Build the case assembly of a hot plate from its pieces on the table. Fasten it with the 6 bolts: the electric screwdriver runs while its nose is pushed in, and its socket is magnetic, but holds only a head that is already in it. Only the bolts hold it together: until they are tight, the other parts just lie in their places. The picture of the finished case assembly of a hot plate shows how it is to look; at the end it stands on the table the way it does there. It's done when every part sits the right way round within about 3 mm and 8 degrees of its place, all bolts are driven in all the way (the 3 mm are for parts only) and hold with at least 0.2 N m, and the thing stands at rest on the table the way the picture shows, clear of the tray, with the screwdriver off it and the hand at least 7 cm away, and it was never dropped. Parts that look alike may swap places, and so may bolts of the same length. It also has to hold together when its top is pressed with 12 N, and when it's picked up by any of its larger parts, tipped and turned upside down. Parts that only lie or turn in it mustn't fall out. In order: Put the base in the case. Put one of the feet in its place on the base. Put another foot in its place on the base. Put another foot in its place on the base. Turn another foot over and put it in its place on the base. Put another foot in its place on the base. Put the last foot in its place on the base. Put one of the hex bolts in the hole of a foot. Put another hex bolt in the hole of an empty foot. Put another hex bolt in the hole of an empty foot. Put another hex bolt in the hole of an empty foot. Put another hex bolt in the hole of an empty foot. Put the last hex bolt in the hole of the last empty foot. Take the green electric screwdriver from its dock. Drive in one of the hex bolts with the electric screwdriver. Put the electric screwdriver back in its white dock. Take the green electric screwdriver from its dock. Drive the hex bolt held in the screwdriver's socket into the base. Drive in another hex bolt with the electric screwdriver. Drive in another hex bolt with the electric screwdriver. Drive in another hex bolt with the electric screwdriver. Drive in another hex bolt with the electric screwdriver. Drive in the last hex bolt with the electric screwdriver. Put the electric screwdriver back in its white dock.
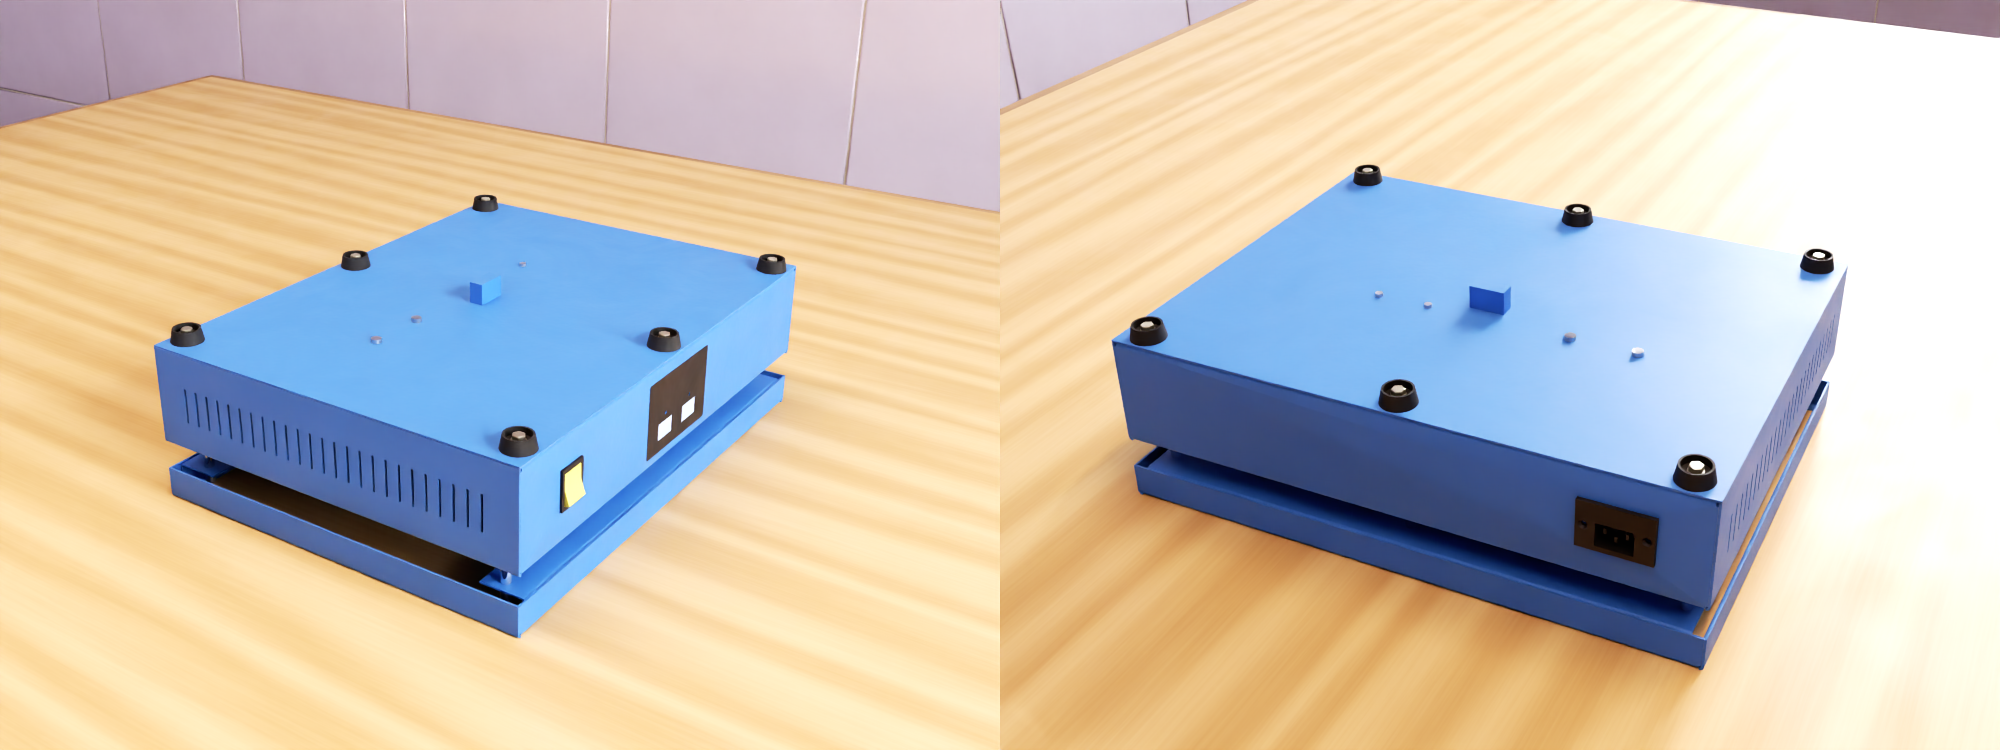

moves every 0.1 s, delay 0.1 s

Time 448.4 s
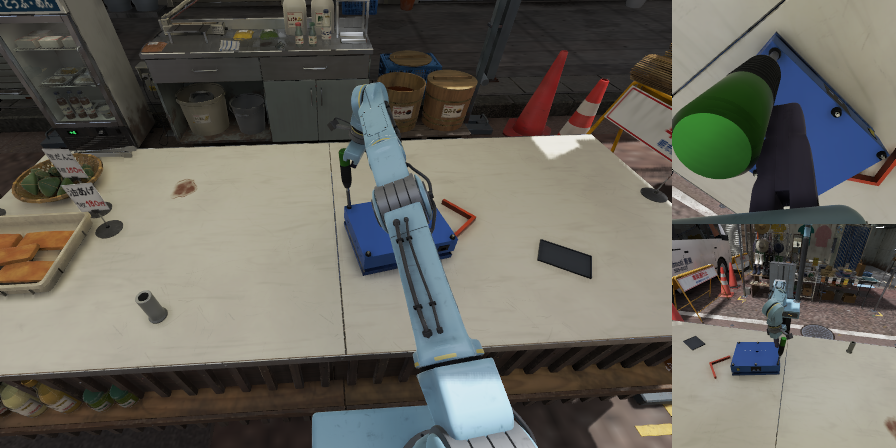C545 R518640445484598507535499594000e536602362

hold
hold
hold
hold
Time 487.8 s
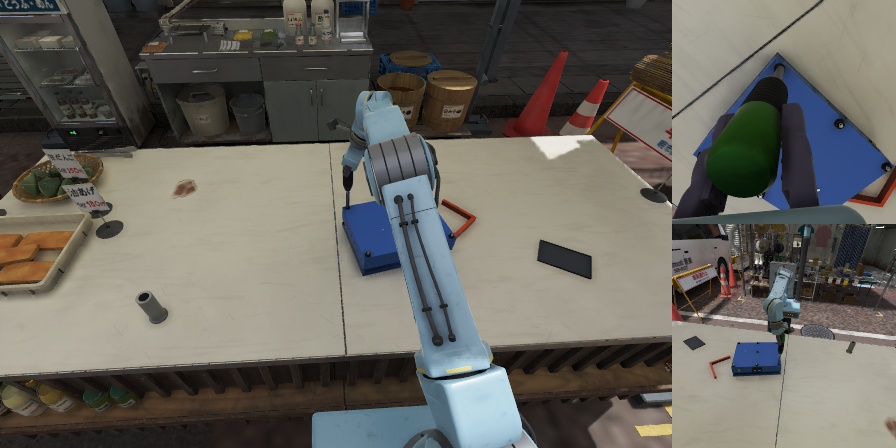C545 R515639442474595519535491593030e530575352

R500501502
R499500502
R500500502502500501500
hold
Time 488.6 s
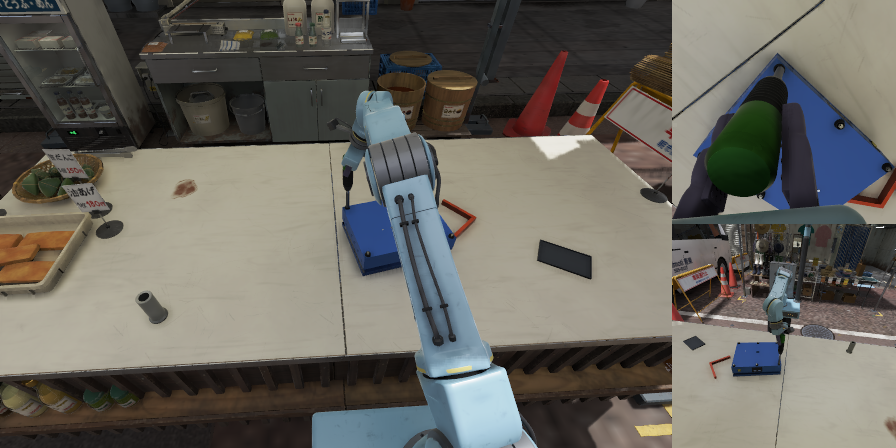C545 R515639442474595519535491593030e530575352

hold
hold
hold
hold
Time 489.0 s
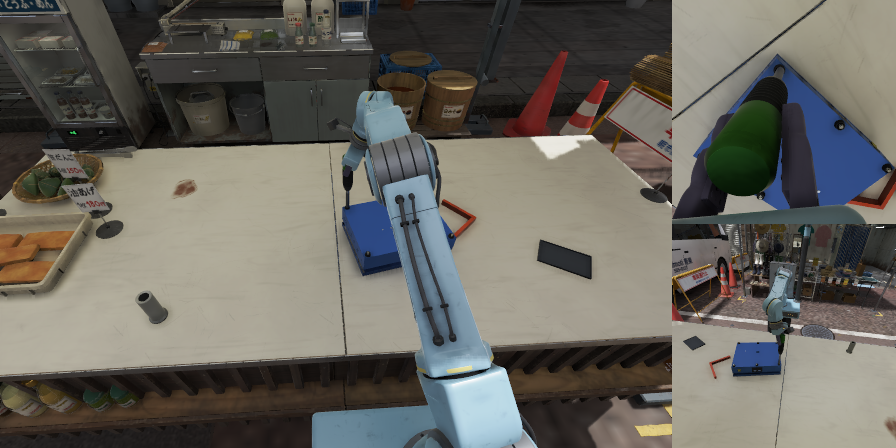C545 R515639442474595519535491593030e530575353

hold
hold
hold
hold
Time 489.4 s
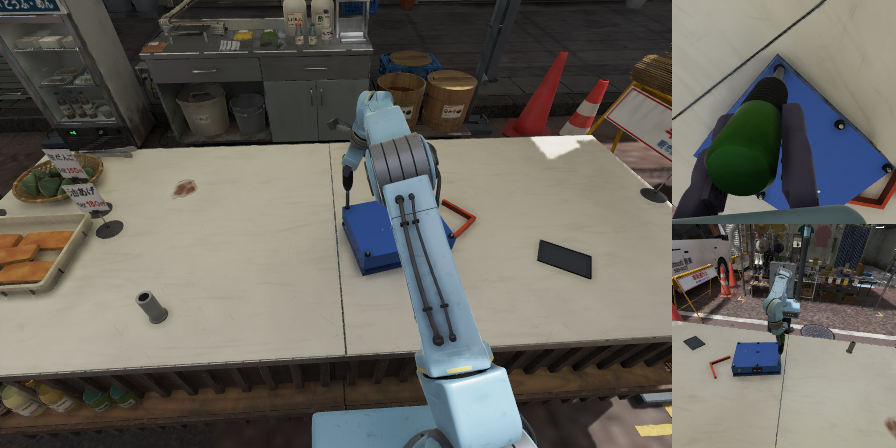C545 R515639442473595519535491593030e530575353

hold
hold
hold
hold
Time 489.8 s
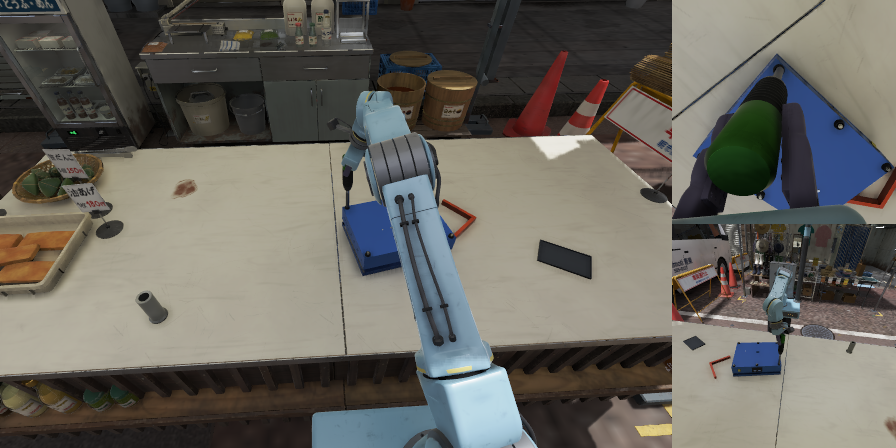C545 R515638442474595519535491593030e530575352

R500501501
R500500503499500500500
R501500505498500501500
R501500505499500501500
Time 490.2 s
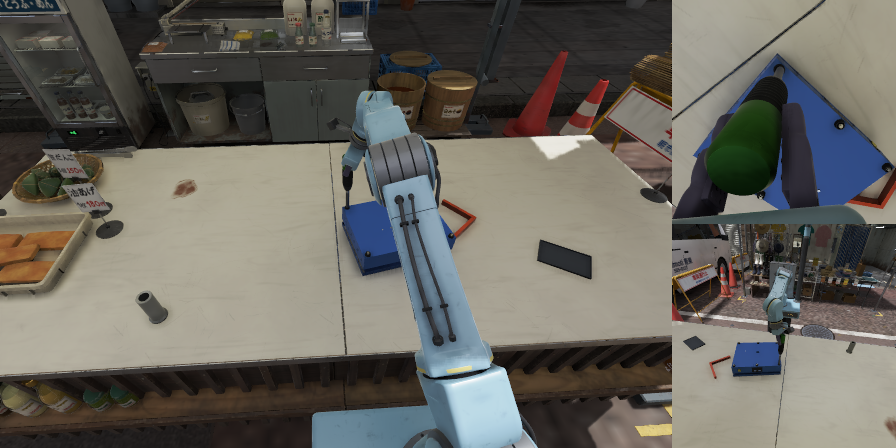C545 R515638443474595517535493593030e531578354

hold
hold
hold
hold
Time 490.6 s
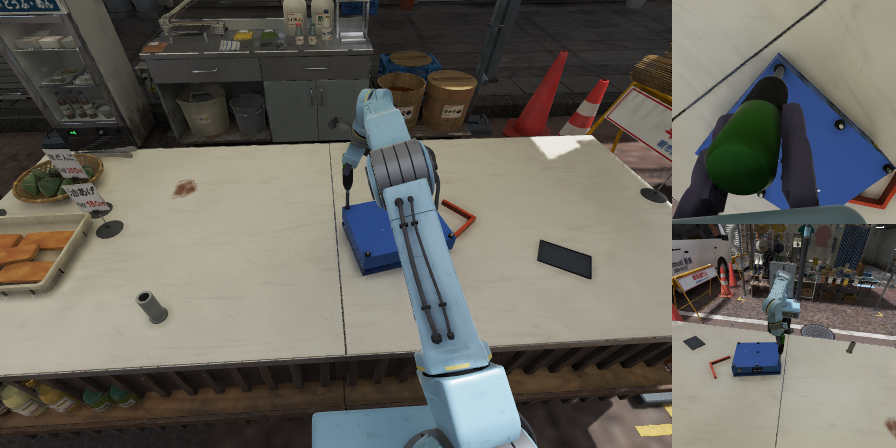C545 R515638443473595516535494594030e531579354

hold
hold
hold
hold
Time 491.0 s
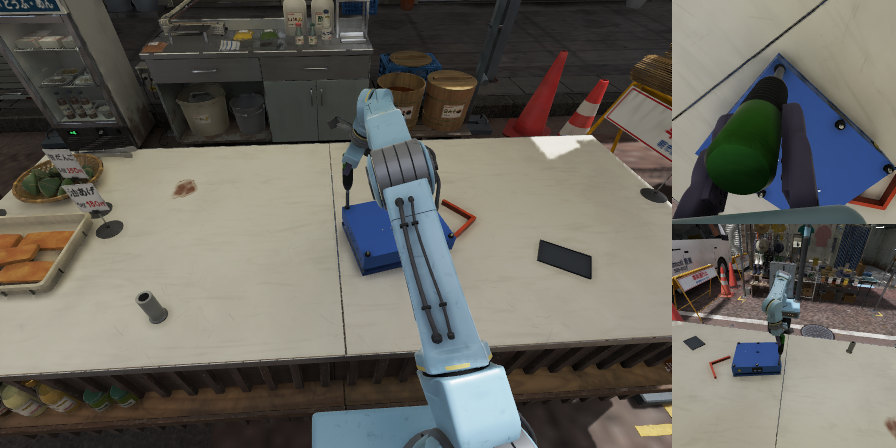C545 R515638443473595516535494594030e531579354

hold
hold
hold
hold
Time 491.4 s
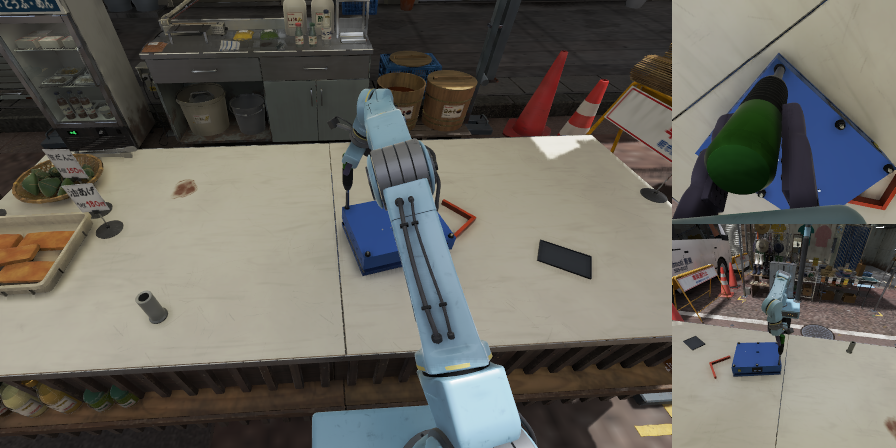C545 R515638443473595516535494594030e531579354

hold
R501500501
hold
hold
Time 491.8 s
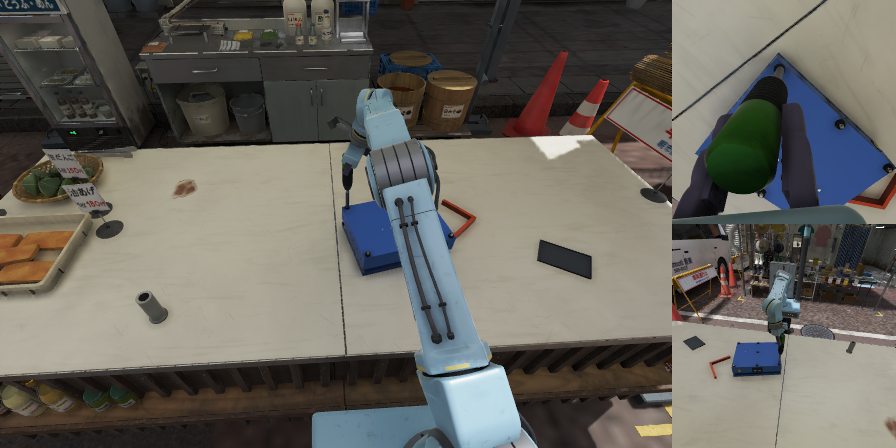C545 R515638443473595516535494594030e531578354

R501500502
R502500505499501500500
R502500506498500500500
R502499505
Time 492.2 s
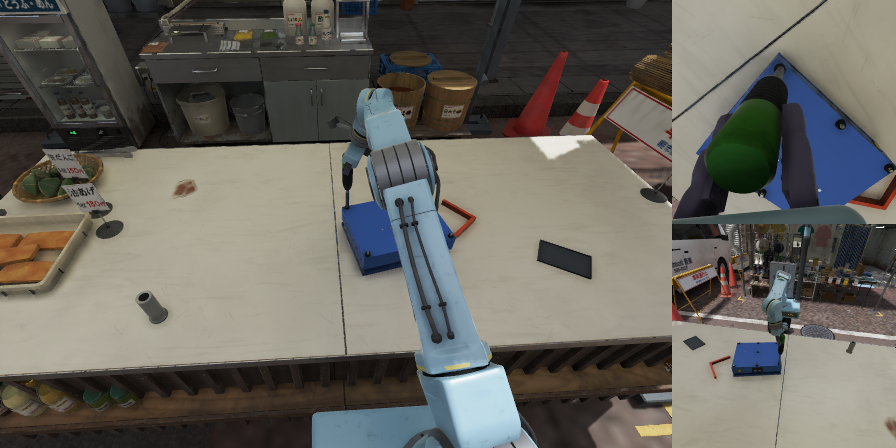C545 R515638444473595514535496593030e532583356

hold
hold
hold
hold
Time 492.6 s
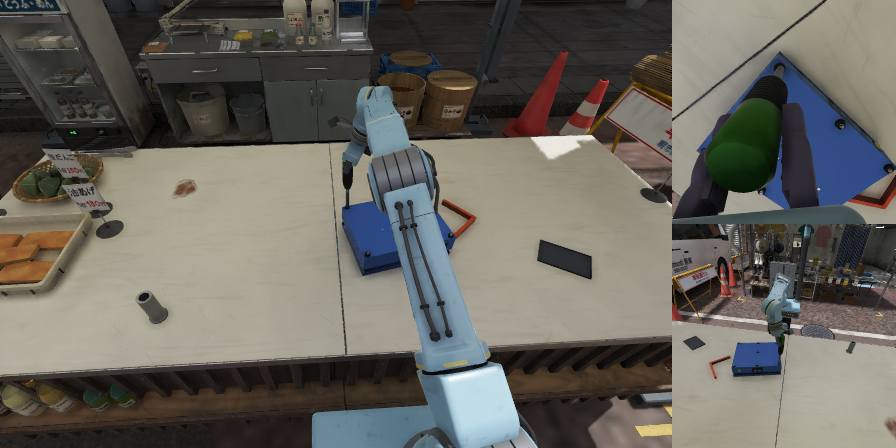C545 R515638444473595513535497594030e532583356

hold
hold
hold
R501501502
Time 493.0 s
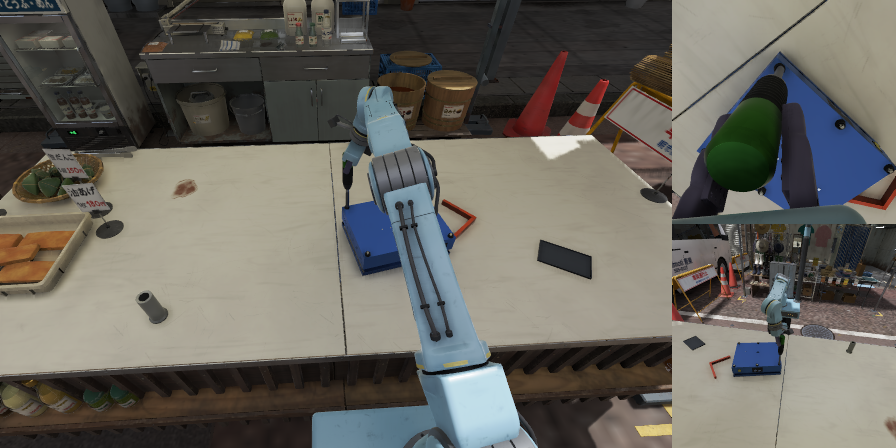C545 R515638445473595513535497594030e532583356

R501500502
hold
hold
R502500502
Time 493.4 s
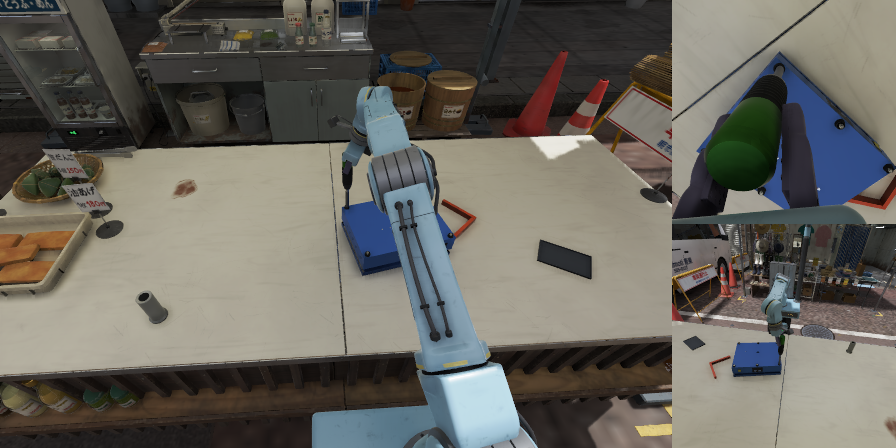C545 R515638444473595513535497594030e532583356

hold
hold
hold
hold
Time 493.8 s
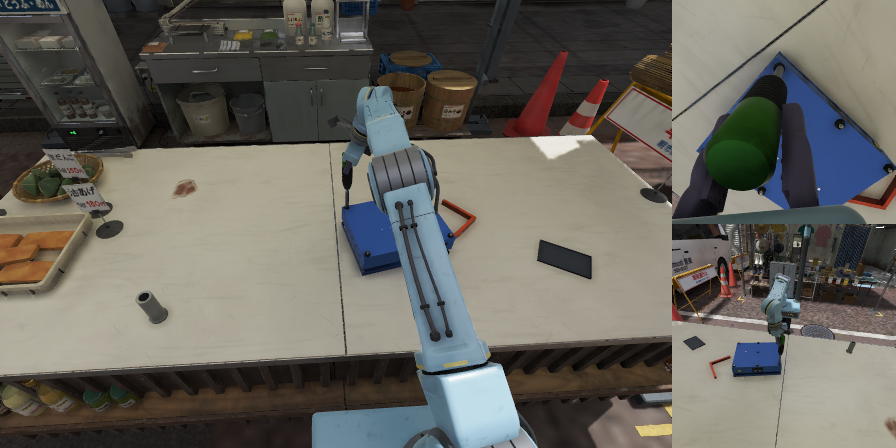C545 R515638444473595513535497594030e532583356

R502500503500501501500
R503500505499501501500
R503500505499500501500
hold
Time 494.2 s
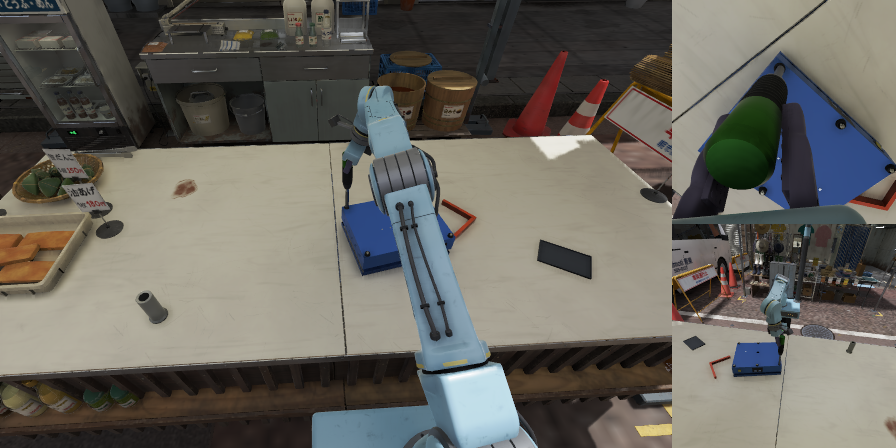C545 R515638445472595512535498594030e534587358

hold
hold
hold
hold
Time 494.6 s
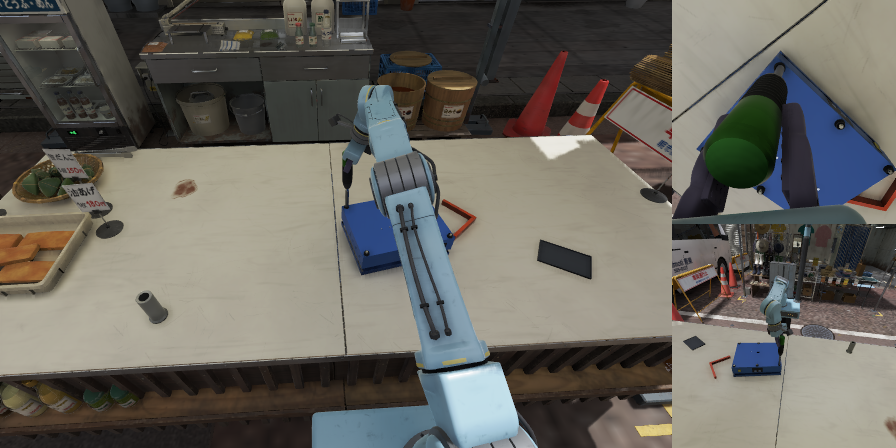C545 R515638446472595512535498594030e534587358

hold
hold
hold
hold
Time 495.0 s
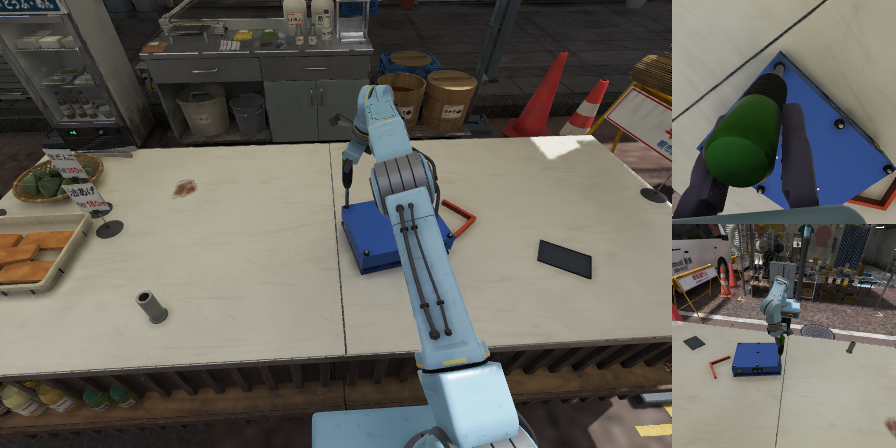C545 R515638446472595512535498594031e534587358

hold
hold
hold
hold
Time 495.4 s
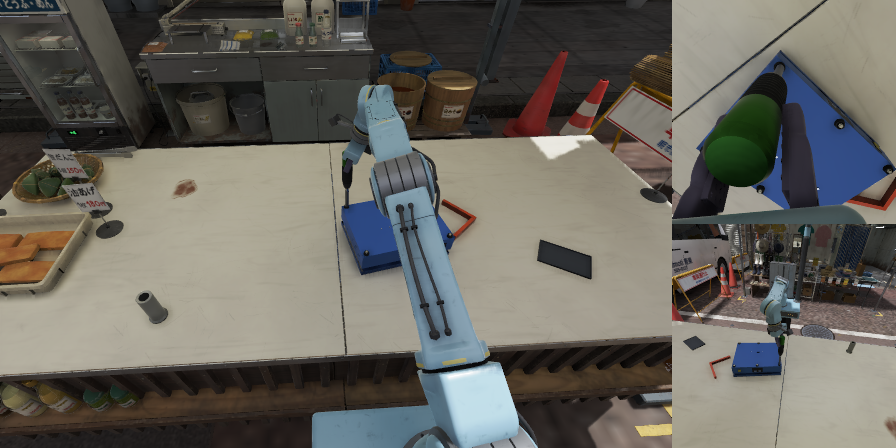C545 R515638446472595512535498594031e534587358

hold
hold
hold
hold
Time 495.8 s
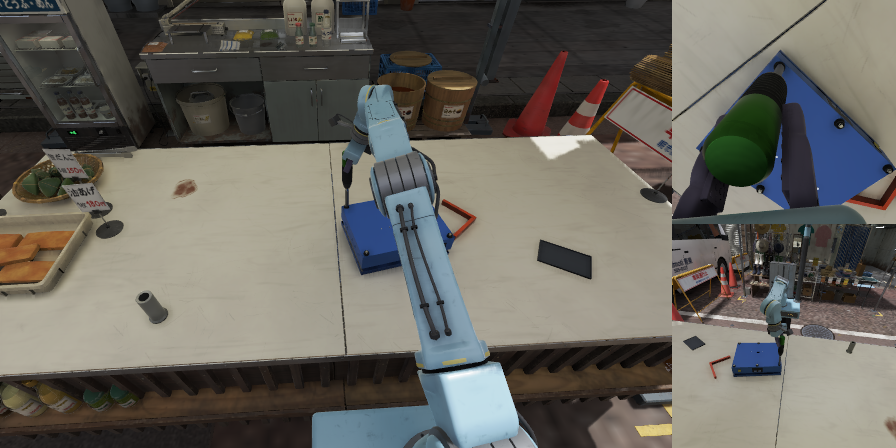C545 R515638446473595512535498594031e534587358

R502500502499500501500
R501499503498501501500
hold
R502499501
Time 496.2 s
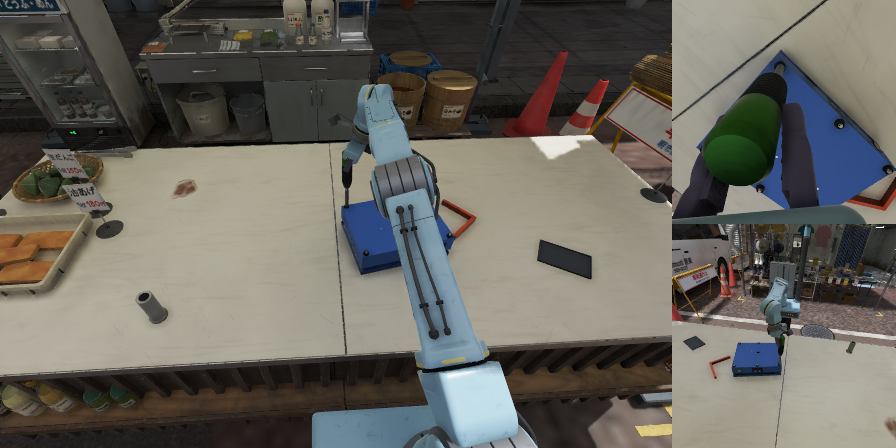C545 R515638446473596511536499593031e534590359

hold
hold
hold
hold
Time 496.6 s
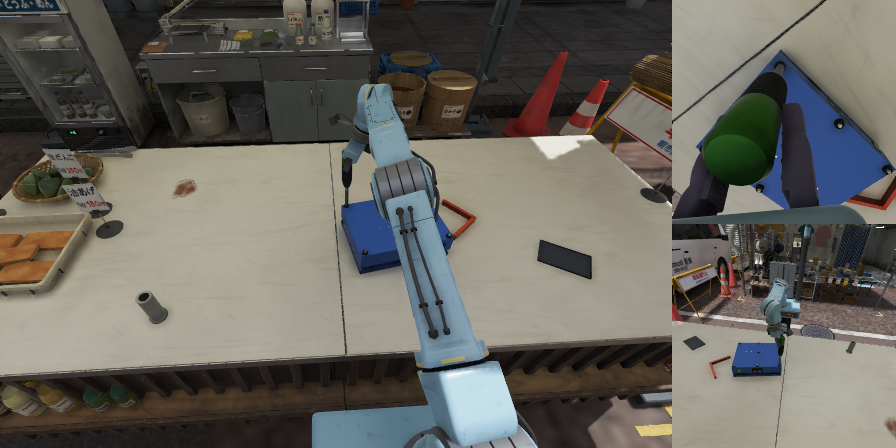C545 R515638447473595512536499593031e535590359

hold
hold
hold
hold
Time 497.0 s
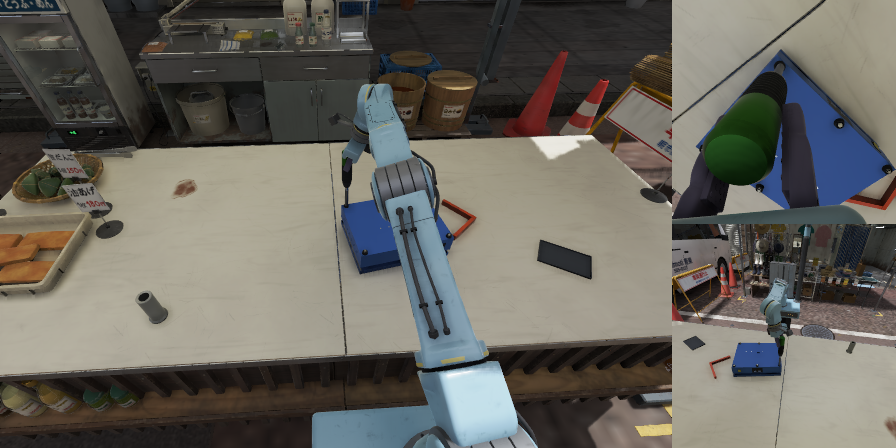C545 R515638447473595512536499593030e535590359

hold
hold
hold
hold
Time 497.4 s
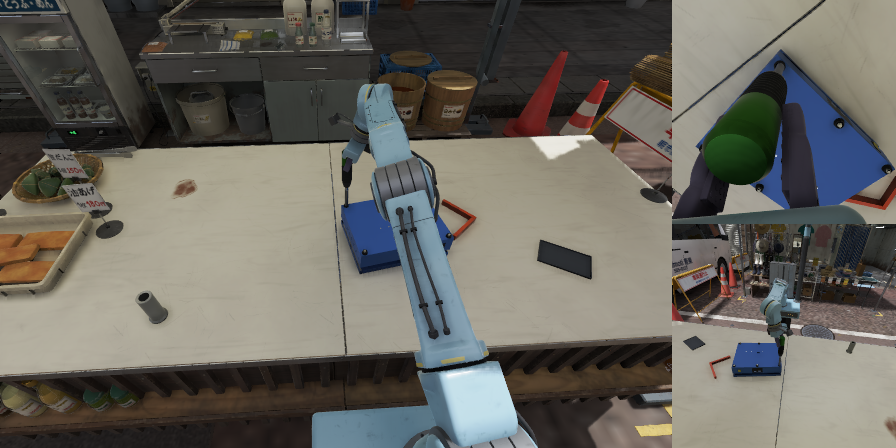C545 R515638447473595512536499593030e535590359

hold
hold
hold
hold
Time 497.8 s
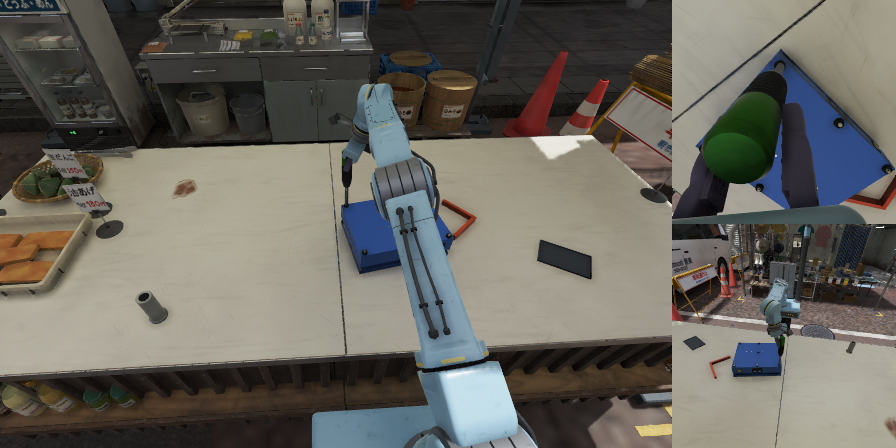C545 R515638447473595512536499593031e535590359

hold
hold
hold
hold
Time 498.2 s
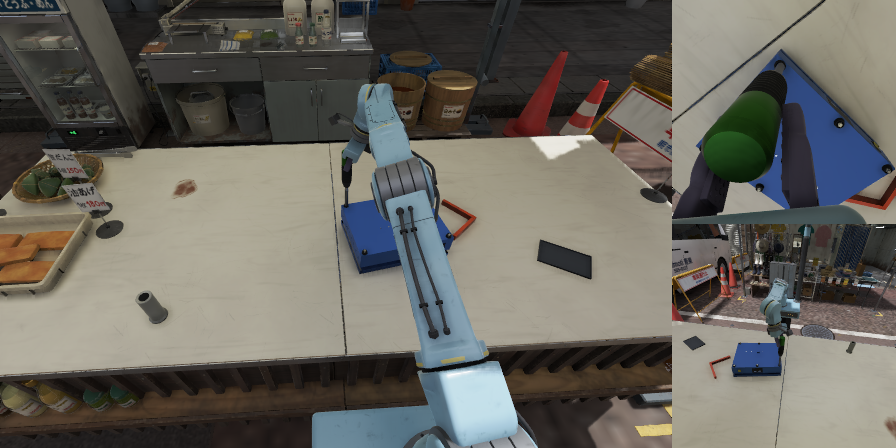C545 R515638447473595512536499593030e535590359

hold
hold
R501501500499500501500
R501500500
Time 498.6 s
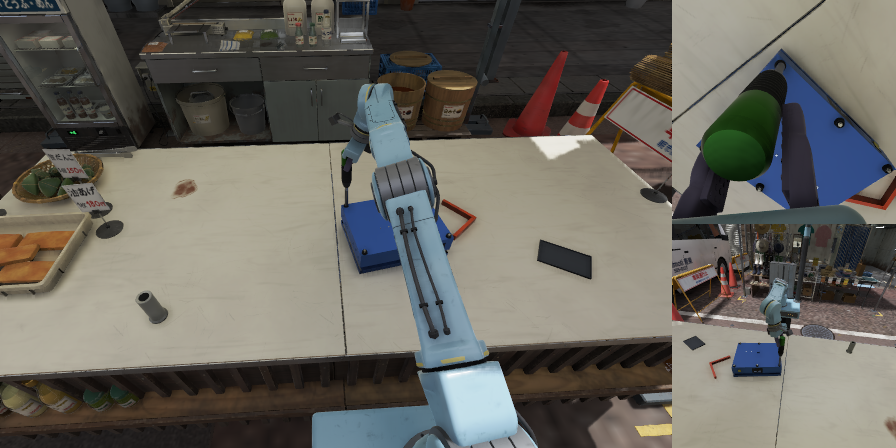C545 R515638447473595512536499593031e535591359

hold
hold
hold
hold
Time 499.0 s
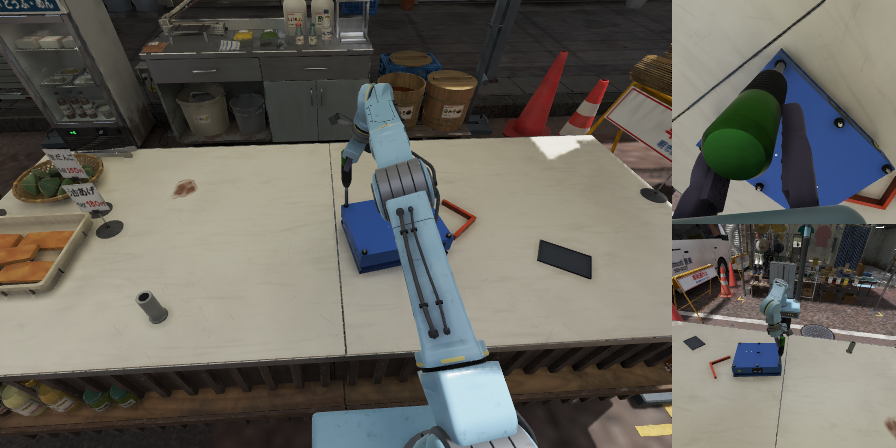C545 R515638447473595512535499593031e535591359

hold
hold
R501501499
hold
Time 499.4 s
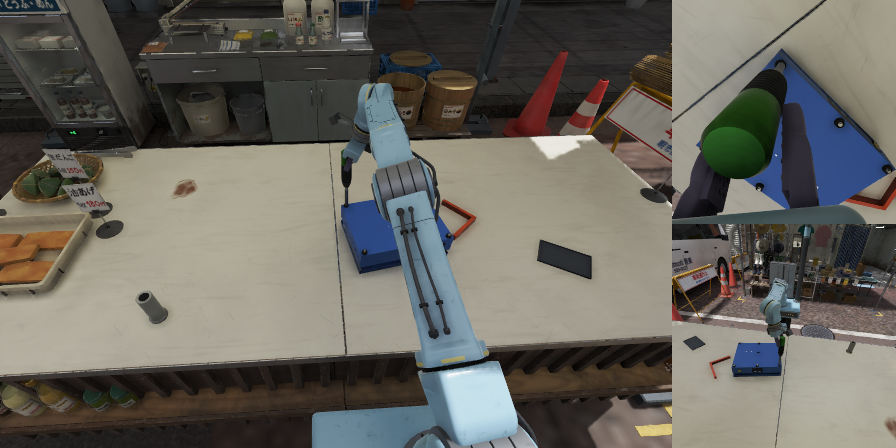C545 R515638447472595512535499594031e535591359

hold
hold
hold
R501500500
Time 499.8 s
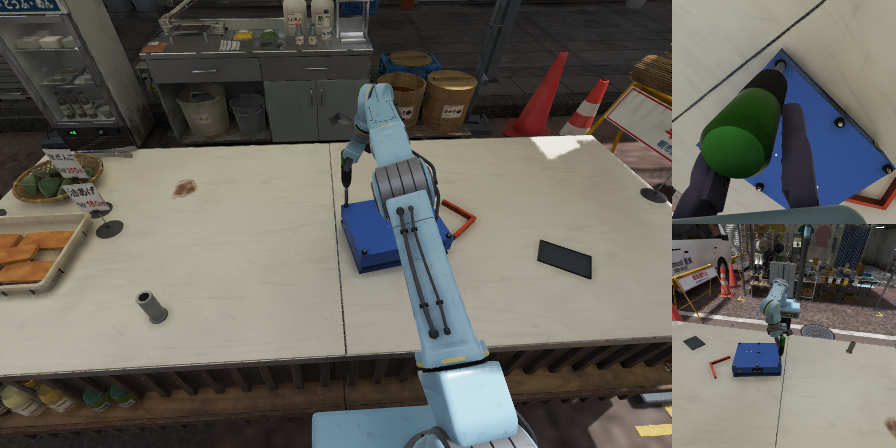C545 R515638446472595512536499593031e535590359

hold
hold
hold
hold
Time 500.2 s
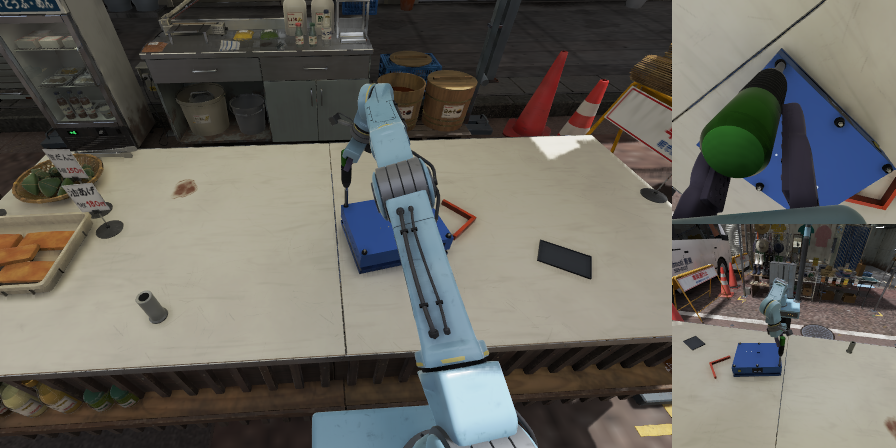C545 R515638446472595511536499593031e535591359

hold
hold
hold
hold
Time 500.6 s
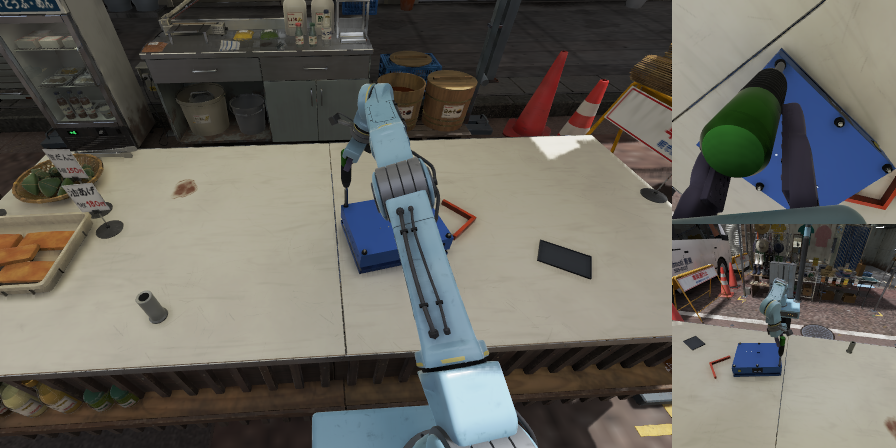C545 R515638446473595512536499593031e535591359

hold
hold
hold
hold
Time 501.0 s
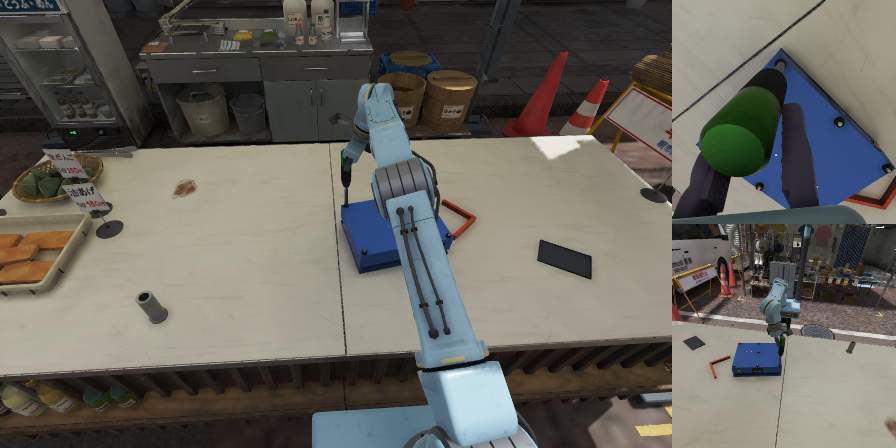C545 R515638446472595512536499593031e535591359

hold
hold
hold
R500501500
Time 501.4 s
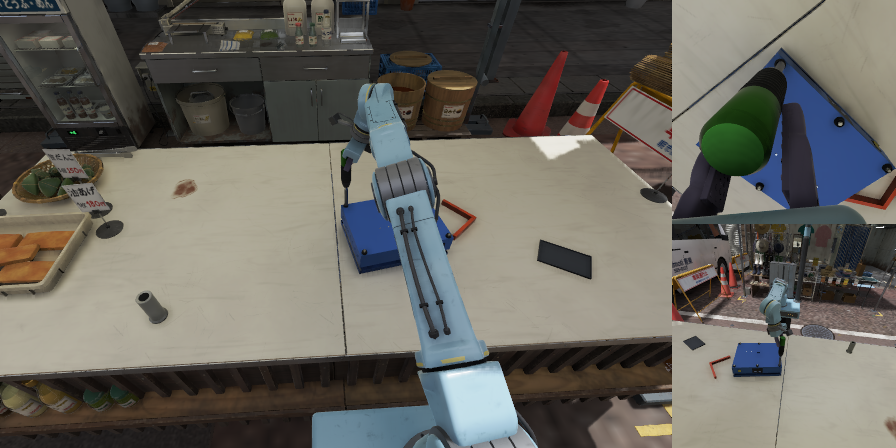C545 R515638446472595512536499593030e535591359

hold
R501501500
hold
hold
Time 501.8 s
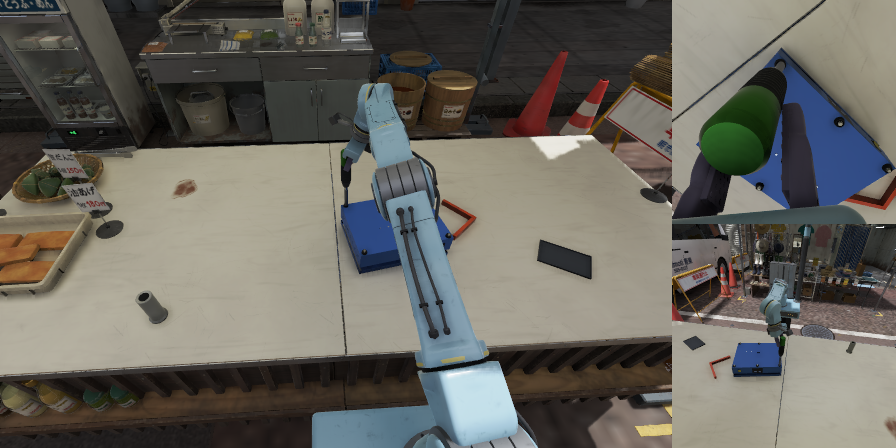C545 R515638447472595512535499593031e535591359

hold
hold
hold
hold
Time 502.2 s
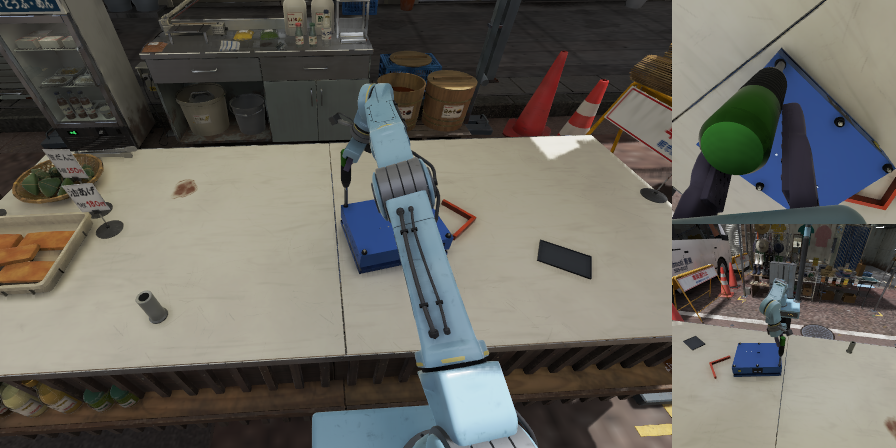C545 R515638446472595511535499593030e535591359

hold
hold
hold
hold
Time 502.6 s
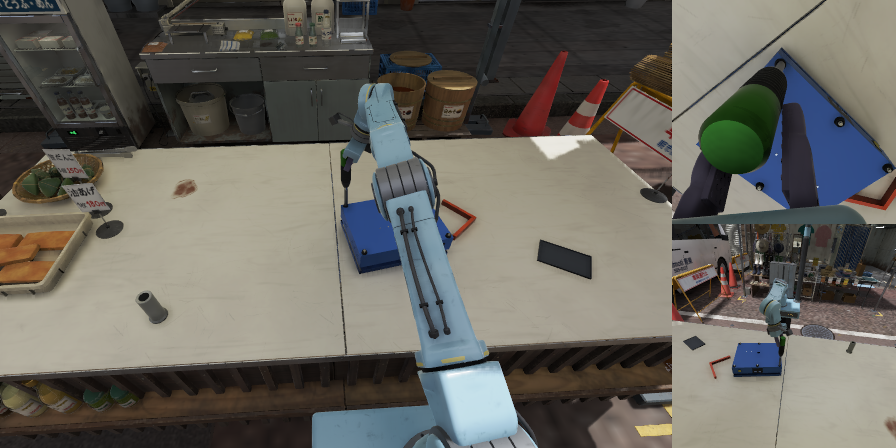C545 R515638446472595511535499594030e535591359

hold
hold
hold
hold
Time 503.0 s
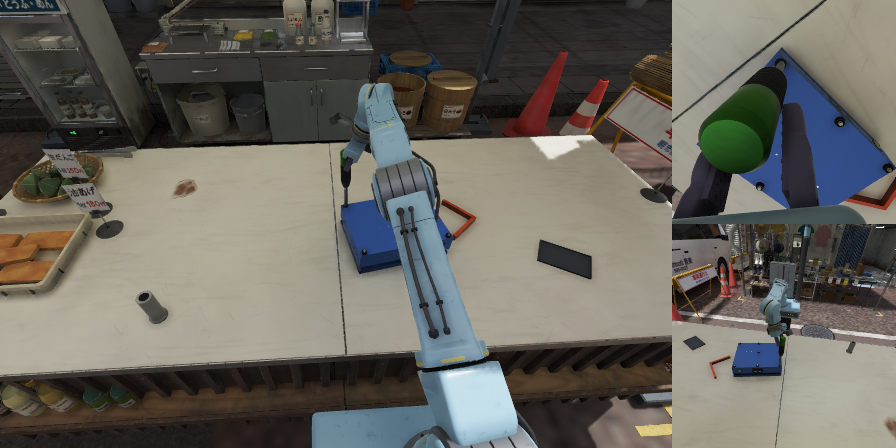C545 R515638446472595511535499594030e535591359

hold
hold
hold
hold
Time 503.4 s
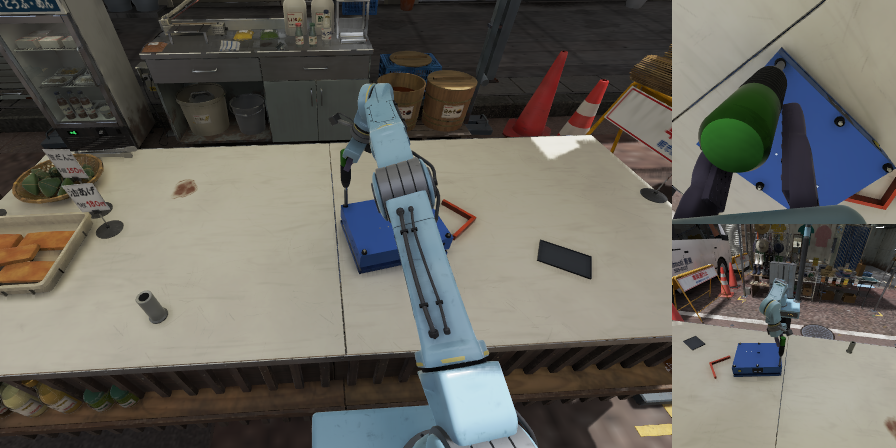C545 R515638446472595511535499594030e535591359

hold
hold
hold
hold
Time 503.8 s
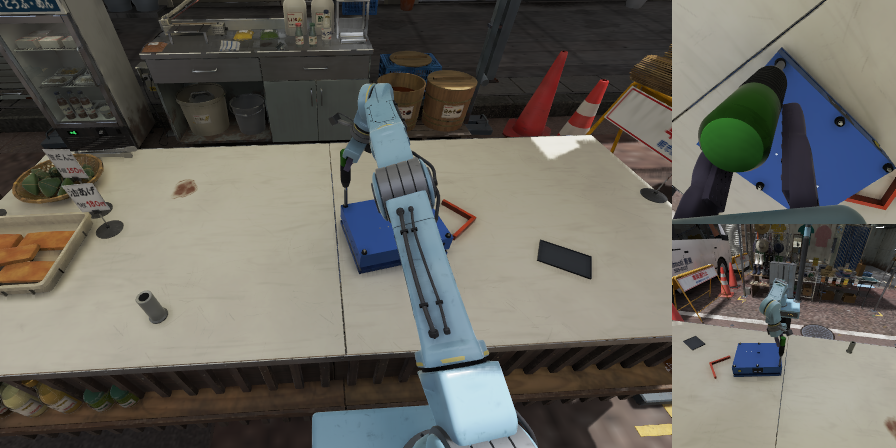C545 R515638446472595511535499594030e535591359

hold
hold
hold
hold
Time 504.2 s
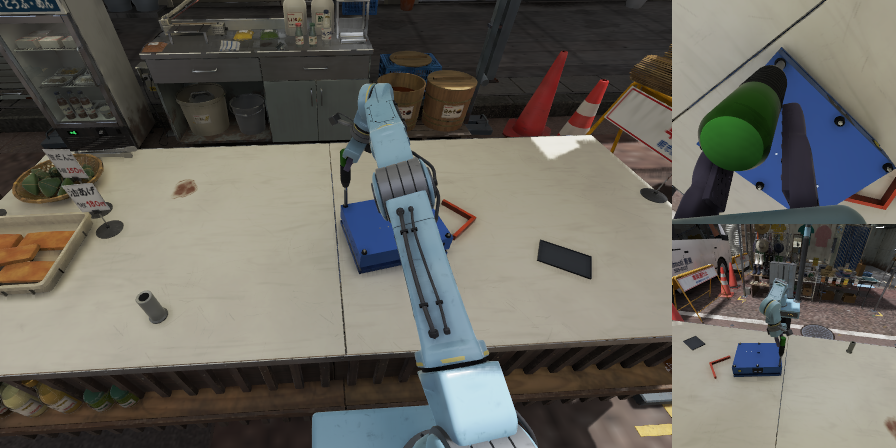C545 R515638446472595511535499593030e535591359

hold
hold
hold
hold
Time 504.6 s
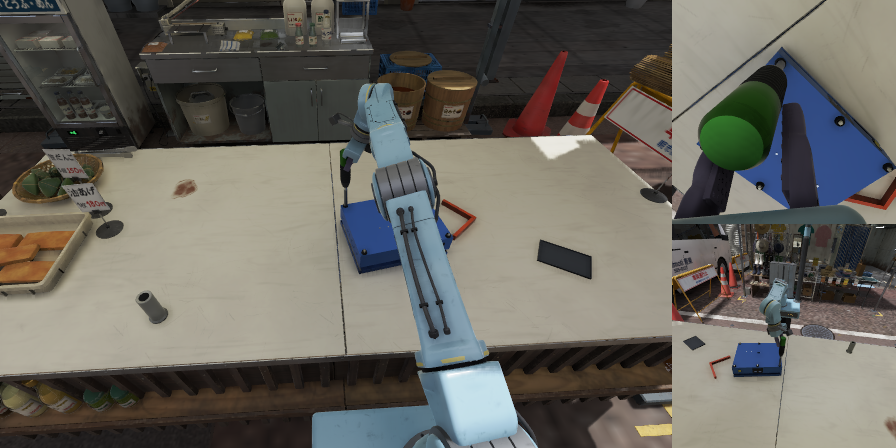C545 R515638446472595511535499594029e535591359

hold
R500500500
R500498499501500501500
R500497497502500500500
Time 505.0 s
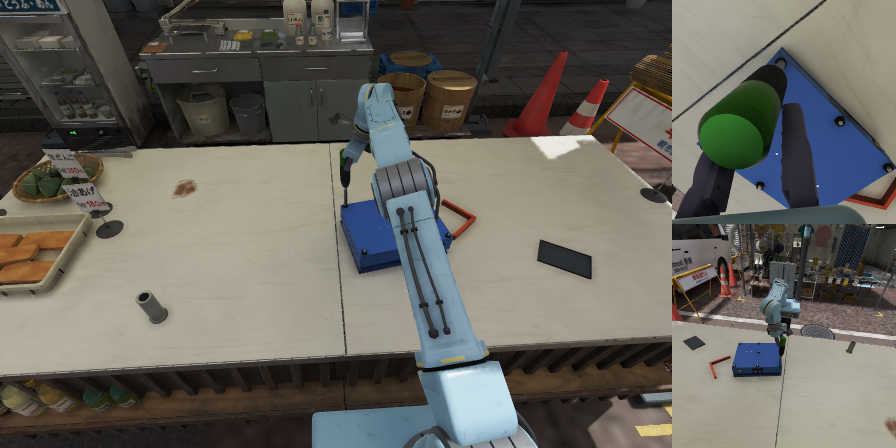C545 R515638446472595511535499594029e534589359

R499496495504501500500
R499496494504501500500
R499497494503500500500
R499498495502500500523
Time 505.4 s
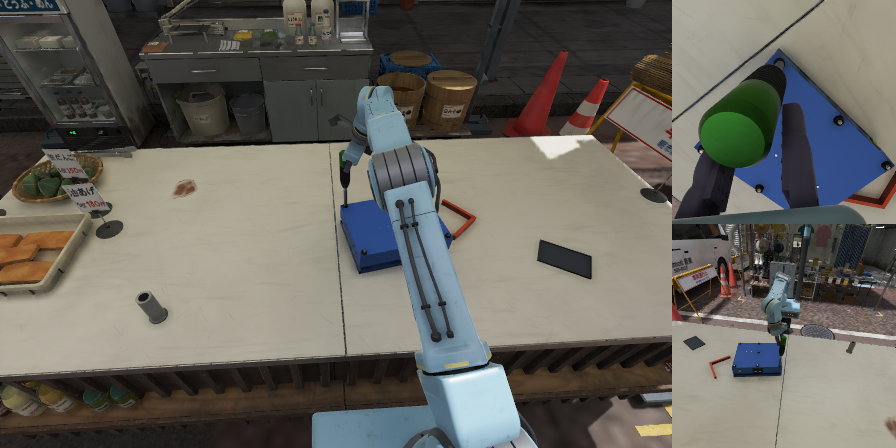C545 R515638444473595517536494593029e531578354

hold
hold
hold
hold
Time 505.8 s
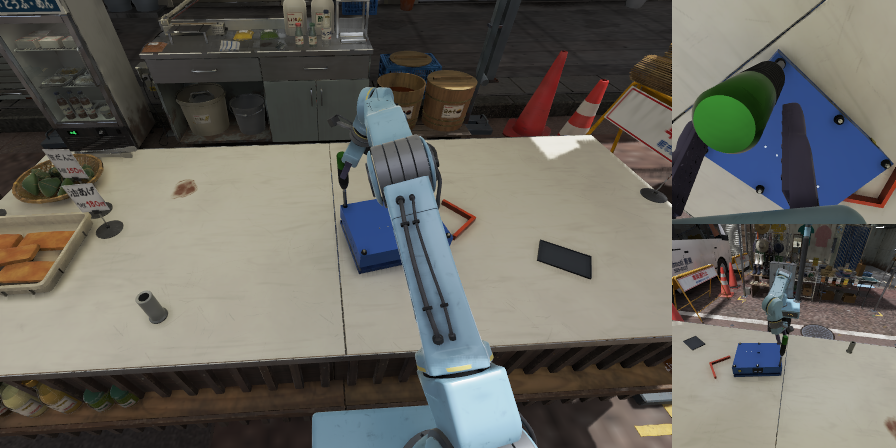C545 R515637443473595518536492593052e531577353

R501499503
R502499505
R502500504
hold
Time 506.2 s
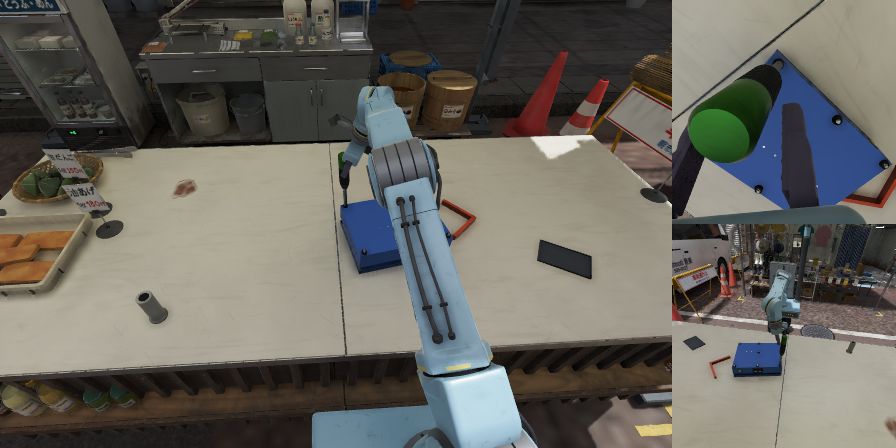C545 R515637444473595518536493593052e532579354

hold
hold
R500500500
hold
